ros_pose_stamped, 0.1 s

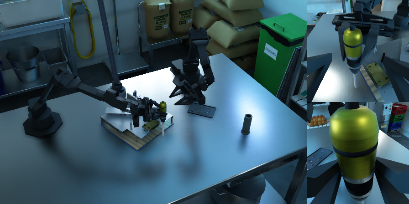R 480 77 206, 29 90 -33, 95 -31 0, 34. L 474 134 256, -6 -92 -40, -99 10 -7, 66. Camera 1635 -504 1308, -71 32 -63, 42 91 -1
right_pose: {position: {x: 0.4798, y: 0.0772, z: 0.2055}, orientation: {x: -0.660, y: -0.480, z: -0.469, w: 0.338}}
right_gripper: {position: 0.0343}
left_pose: {position: {x: 0.4735, y: 0.1344, z: 0.2557}, orientation: {x: 0.547, y: -0.633, z: 0.390, w: 0.385}}
left_gripper: {position: 0.0656}

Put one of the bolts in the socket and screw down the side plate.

right_pose: {position: {x: 0.4798, y: 0.0772, z: 0.2054}, orientation: {x: -0.661, y: -0.481, z: -0.467, w: 0.338}}
right_gripper: {position: 0.0293}
left_pose: {position: {x: 0.4614, y: 0.1541, z: 0.2461}, orientation: {x: 0.522, y: -0.682, z: 0.384, w: 0.340}}
